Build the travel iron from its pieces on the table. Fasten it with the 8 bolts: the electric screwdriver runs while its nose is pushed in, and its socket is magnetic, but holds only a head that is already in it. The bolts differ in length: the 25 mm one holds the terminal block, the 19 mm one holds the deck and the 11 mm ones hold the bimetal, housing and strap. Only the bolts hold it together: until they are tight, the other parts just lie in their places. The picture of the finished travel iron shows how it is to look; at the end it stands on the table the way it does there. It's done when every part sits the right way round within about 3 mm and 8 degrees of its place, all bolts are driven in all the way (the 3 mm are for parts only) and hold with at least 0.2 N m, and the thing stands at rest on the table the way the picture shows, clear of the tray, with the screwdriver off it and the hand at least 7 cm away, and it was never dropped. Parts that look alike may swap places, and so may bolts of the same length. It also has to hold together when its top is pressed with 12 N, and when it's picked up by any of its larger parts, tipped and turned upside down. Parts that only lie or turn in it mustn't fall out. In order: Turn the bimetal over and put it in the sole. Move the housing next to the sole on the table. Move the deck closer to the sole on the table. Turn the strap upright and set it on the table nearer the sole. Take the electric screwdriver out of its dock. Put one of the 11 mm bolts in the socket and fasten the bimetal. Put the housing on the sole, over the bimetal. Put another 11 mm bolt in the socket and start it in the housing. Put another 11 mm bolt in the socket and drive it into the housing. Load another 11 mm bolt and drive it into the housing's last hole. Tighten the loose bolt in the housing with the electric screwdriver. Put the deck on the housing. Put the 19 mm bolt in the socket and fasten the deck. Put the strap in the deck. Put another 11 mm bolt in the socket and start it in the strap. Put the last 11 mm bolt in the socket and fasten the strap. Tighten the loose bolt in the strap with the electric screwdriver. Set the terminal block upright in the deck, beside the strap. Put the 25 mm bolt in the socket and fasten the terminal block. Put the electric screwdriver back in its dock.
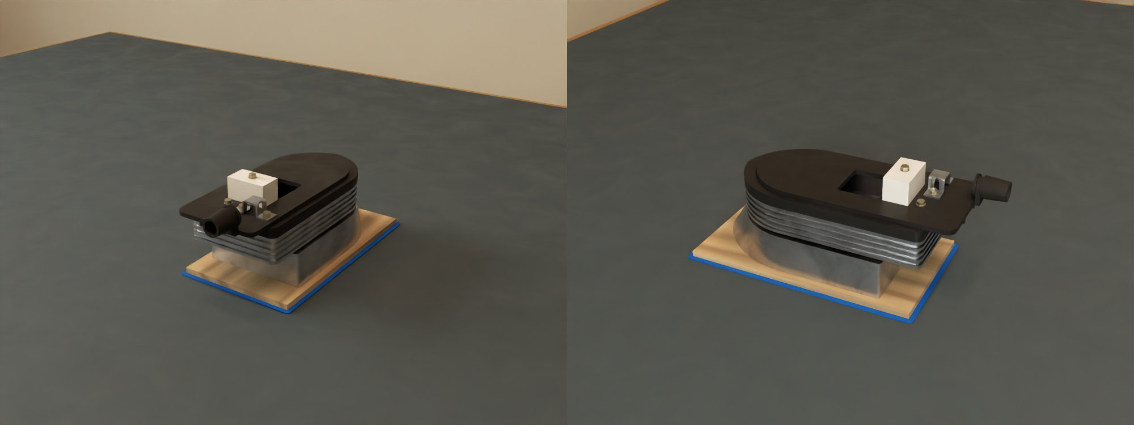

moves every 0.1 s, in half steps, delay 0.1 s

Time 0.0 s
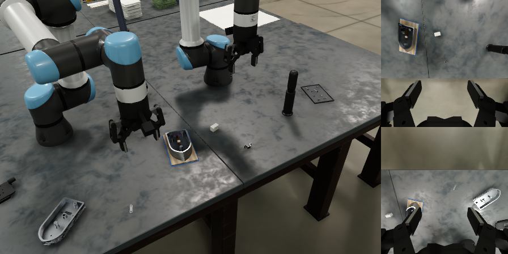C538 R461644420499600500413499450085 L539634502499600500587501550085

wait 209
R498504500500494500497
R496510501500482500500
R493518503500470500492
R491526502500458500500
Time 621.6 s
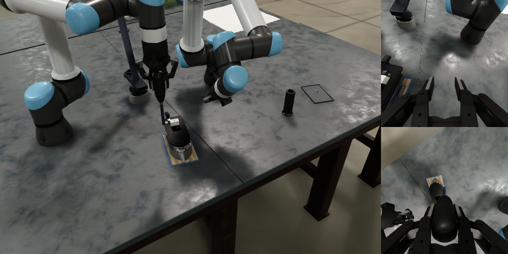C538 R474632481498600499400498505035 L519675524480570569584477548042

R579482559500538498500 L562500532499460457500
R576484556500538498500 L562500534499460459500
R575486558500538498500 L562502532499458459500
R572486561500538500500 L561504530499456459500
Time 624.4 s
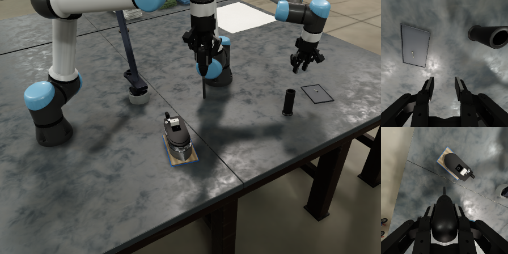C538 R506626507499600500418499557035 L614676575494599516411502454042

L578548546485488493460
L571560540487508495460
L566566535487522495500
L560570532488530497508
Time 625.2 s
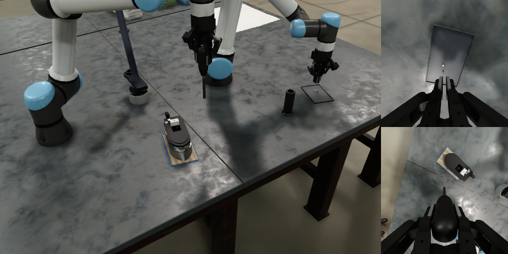C538 R506626507499600500418499557035 L640702590499600500407499463006

L500522498
L498508498
hold
hold
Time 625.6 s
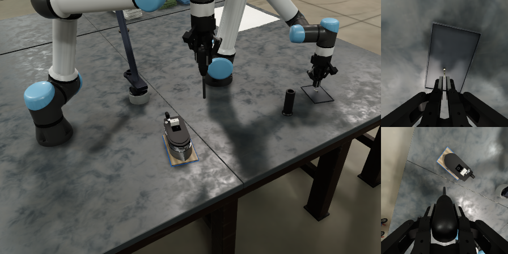C538 R506626507499600500418499557035 L640706590499600499407499464006

L500500500
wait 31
L500504500
L500514500500498498500
L500520500
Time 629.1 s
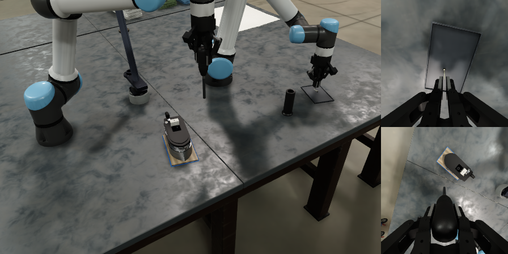C538 R506626507499600500418499557035 L640707589500600499407500464006

L498518500500498500500
L500512500
L500510500
L500510498
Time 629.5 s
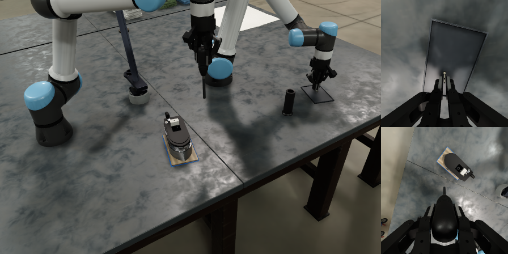C538 R506626507499600500418499557035 L640710589500600499407500463006

L503506495
L504502493
L502500492
L502500492
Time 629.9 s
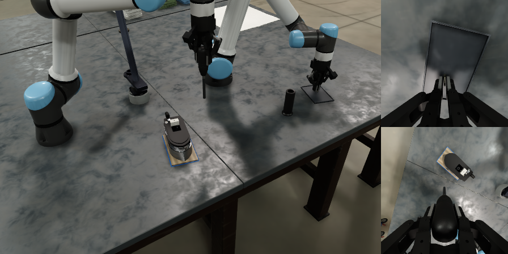C538 R506626507499600500418499557035 L640711588500600499407500463006

hold
L500502500
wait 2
L500502500500500500495
hold
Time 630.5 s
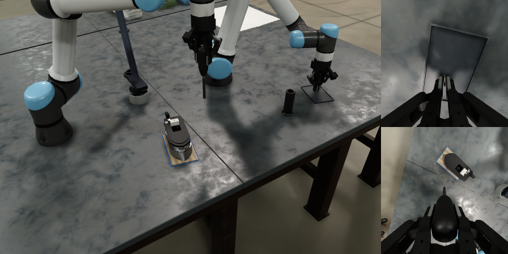C538 R506626507499600500418499557035 L641711588500600499407500463006

hold
hold
hold
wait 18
L500496500
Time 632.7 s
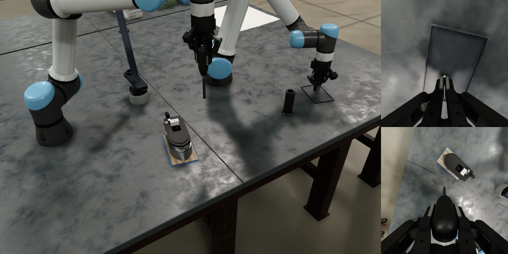C538 R506626507499600500418499557035 L641711588500600499407500463002

L498480502
L496460501
L493442496502502502500
L486430489501506506500
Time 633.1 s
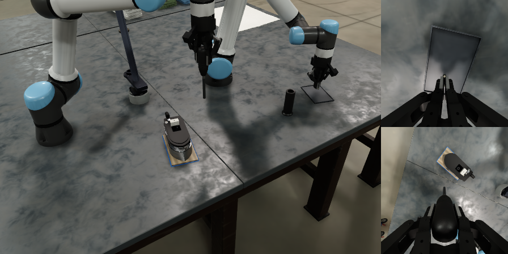C538 R506626507499600500418499557035 L640703587500600500407500463002

L467422482501514513500
L452422475500522516500
L444424465500526520500
L439432460499528524500
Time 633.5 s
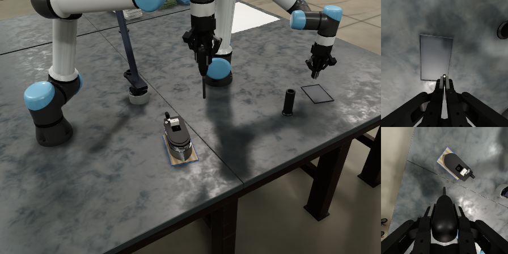C538 R506626507499600500418499557035 L632689583492600500404493475002

L430440454496532528500
L422452448495536532500
L418472445493538533500
L417486442488538534500
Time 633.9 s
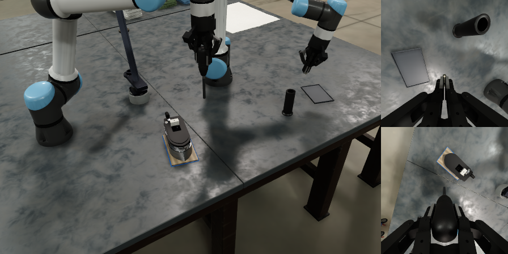C538 R506626507499600500418499557035 L617677573474596502404474500002

L416494444486538534500
L414496444486538536500
L412496444484536535500
L414496444480534534500
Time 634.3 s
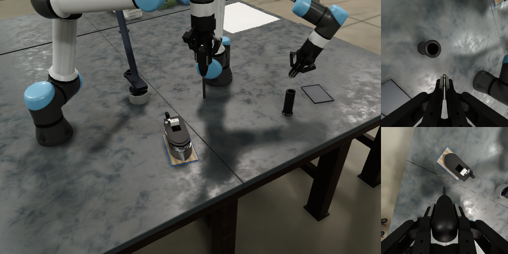C538 R506626507499600500418499557035 L596675559450586505419451533002

L415496442478532534500
L415498442476532536500
L414498446474530535500
L413498448474528535500
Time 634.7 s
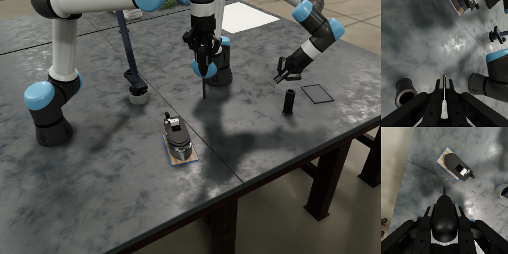C538 R506626507499600500418499557035 L580675548434575505440443556002

L412498444472528535500
L413498442469526536500
L415496442469522536500
L414496444467520536500
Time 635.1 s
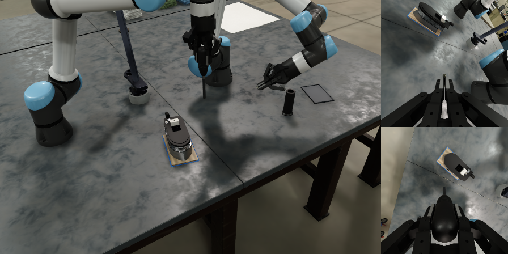C538 R506626507499600500418499557035 L561674536418557507469446578002

L414500444465518535500
L416502444465516535500
L418506443465514535500
L421514441464512535500
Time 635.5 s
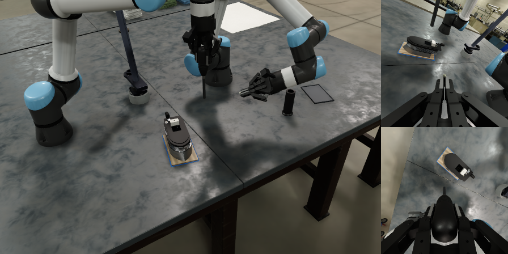C538 R506626507499600500418499557035 L543674524408537508493463592002

L422526444464510535500
R500502500 L429538451466506531500
R500516500 L431552458471504528500
R500532500 L432556464474502525500
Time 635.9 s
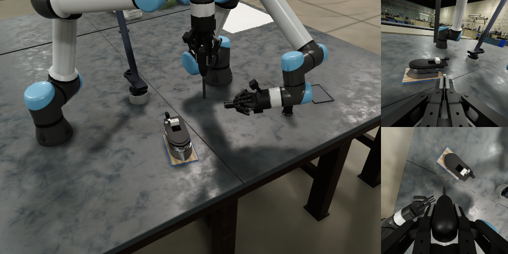C538 R506627507499600500418499557035 L526680513402517509507488599002

R500538500 L434540475482500518500
R500536500 L439518486490498510500
R500534500 L452504495
R500534500 L467498499
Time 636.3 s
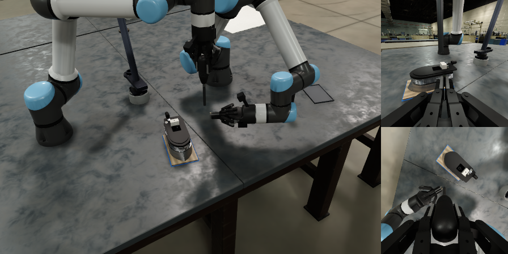C538 R506636507499600500418499557035 L512687508401506508508500600002

R500528500 L485498501
R500520500
R500508500
hold
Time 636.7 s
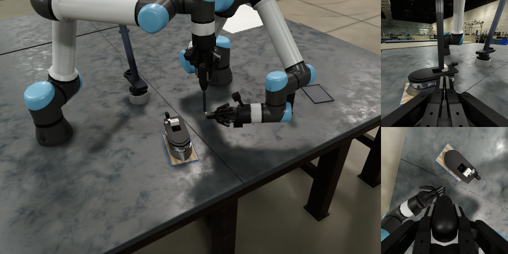C538 R506641507499600500418499557035 L509687508401507508508500600002

hold
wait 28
R503504503
R508510508
R508512508
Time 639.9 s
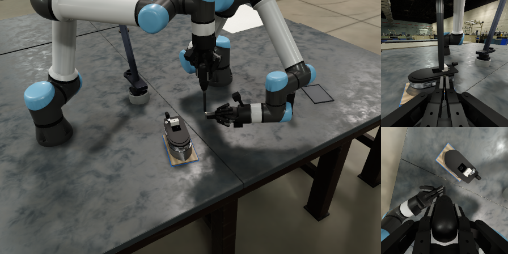C538 R506642507499600500418499557035 L509687508401507508508500600002

R505508503
R502506502
R499504504
R497502505
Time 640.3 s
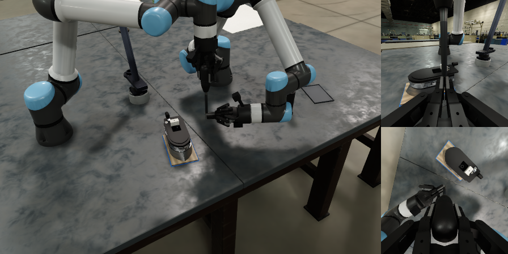C538 R507644508499600500418499557035 L509687508401507508508500600002

hold
R496500499
R497500497
R499500496
